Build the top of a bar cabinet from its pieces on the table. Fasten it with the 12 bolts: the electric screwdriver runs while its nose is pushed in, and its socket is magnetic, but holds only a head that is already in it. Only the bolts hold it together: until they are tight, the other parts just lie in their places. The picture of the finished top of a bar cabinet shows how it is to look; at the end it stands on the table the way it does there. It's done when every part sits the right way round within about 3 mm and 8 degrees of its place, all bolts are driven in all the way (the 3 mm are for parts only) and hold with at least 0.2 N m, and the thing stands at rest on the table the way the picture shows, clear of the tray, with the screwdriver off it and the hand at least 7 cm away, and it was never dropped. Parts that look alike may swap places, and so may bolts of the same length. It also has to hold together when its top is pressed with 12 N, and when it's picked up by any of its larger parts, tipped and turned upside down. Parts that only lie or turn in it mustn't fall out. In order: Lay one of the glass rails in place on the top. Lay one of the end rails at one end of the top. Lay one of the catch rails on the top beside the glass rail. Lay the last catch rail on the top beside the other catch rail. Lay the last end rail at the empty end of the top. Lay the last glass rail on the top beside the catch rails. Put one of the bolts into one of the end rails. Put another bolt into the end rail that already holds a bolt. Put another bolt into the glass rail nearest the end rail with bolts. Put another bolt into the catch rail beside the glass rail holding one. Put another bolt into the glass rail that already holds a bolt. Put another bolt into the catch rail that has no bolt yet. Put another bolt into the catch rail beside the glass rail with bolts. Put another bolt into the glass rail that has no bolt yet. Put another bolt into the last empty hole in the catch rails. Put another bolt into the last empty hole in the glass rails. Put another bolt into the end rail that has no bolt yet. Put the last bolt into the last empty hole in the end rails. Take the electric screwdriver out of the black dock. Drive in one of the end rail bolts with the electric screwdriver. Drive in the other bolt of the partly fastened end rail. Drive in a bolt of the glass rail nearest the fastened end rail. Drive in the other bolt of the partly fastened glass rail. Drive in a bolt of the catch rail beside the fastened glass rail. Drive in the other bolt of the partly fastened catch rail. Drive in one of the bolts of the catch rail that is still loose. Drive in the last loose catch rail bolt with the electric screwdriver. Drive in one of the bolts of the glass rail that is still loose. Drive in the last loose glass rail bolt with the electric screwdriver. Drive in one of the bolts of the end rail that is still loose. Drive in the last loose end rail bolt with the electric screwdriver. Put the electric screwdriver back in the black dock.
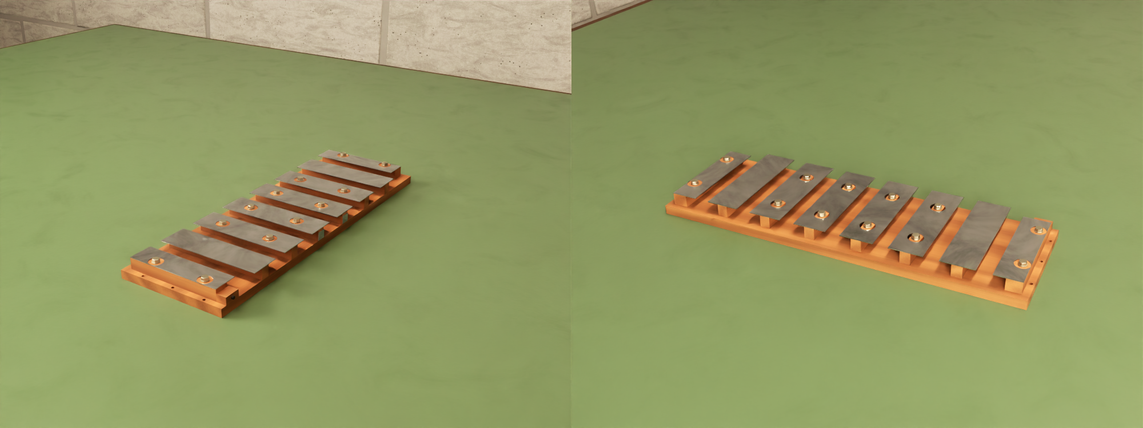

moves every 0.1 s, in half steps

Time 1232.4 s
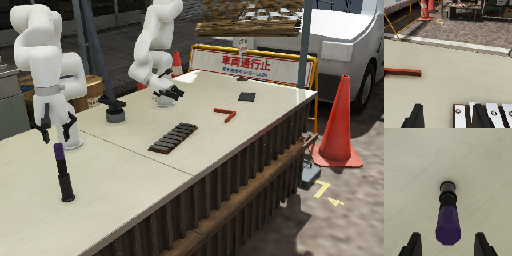C524 R382631524500600498401499484054e349551626 L478653685584539463460500408050e459552774

R500468500
R500486500
hold
hold
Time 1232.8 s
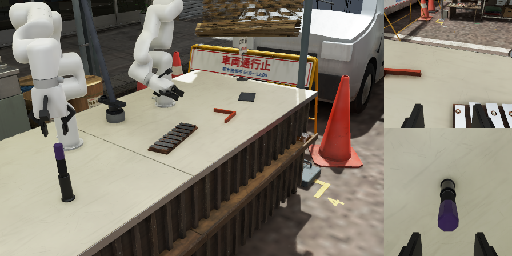C524 R383626524499600498401499484054e349551626 L478653685584539463460500408050e459552774

hold
hold
hold
hold
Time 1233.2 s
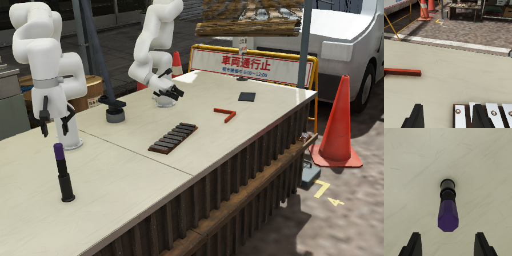C524 R382627524499600498401499484054e349551626 L478653685584539463460500408050e459552774

hold
hold
hold
hold
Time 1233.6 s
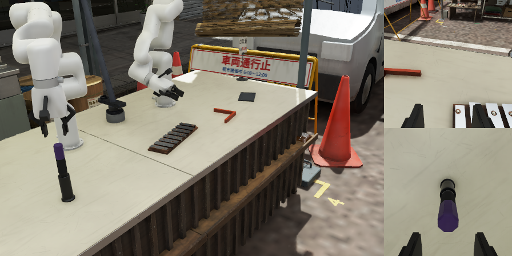C524 R382627524499600498401499484054e349551626 L478653685584539463460500408050e459552774

done
